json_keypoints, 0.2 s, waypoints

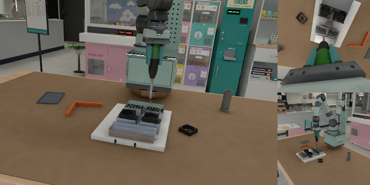R 328 46 253, 0 0 -100, 42 -91 0, 37. Camera 1210 152 428, -93 -17 -33, -20 98 7
{"arm": {"points": [328.9, 46.7, 373.0, 316.4, 71.9, 252.9, 340.3, 20.3, 253.1]}}

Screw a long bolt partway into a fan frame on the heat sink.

{"arm": {"points": [328.9, 46.7, 381.0, 324.2, 55.3, 261.0, 332.7, 37.0, 261.0]}}
